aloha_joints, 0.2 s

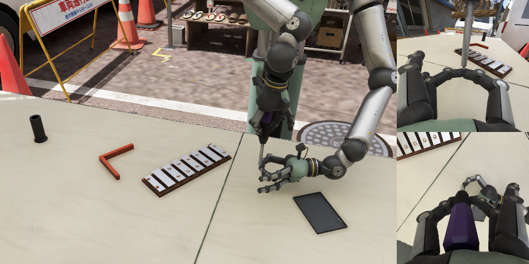R joints 105 -10 -124 59 -72 33 21, 585 24 219, -8 -9 -99, -72 69 0, 21, tips 0 -21 144, 23 87 142, 0 17 145, -23 78 145. L joints 30 27 -53 59 -31 46 110, 587 20 76, 29 -96 0, -96 -29 0, 0, tips 0 8 129, 23 -78 145, 0 -5 130, -23 -77 145. Torso joints 779. Base. Camera 1503 81 808, -80 -23 -56, -28 96 1
[0.531, 0.469, -0.926, 1.023, -0.538, 0.798, 1.914, 0.00, 0.000, 0.008, 0.129, 0.023, -0.078, 0.145, 0.000, -0.005, 0.130, -0.023, -0.077, 0.145, 1.831, -0.175, -2.157, 1.032, -1.263, 0.579, 0.375, 0.17, 0.000, -0.021, 0.144, 0.023, 0.087, 0.142, 0.000, 0.017, 0.145, -0.023, 0.078, 0.145, 0.779, 0.000, 0.000, 0.000]

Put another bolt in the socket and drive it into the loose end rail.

[0.530, 0.469, -0.925, 1.024, -0.538, 0.797, 1.914, 0.00, 0.000, 0.005, 0.127, 0.023, -0.079, 0.145, 0.000, 0.002, 0.125, -0.023, -0.077, 0.145, 1.834, -0.174, -2.156, 1.034, -1.265, 0.580, 0.374, 0.04, 0.000, 0.003, 0.133, 0.023, 0.089, 0.140, 0.000, -0.016, 0.128, -0.023, 0.078, 0.145, 0.779, 0.000, 0.000, 0.000]
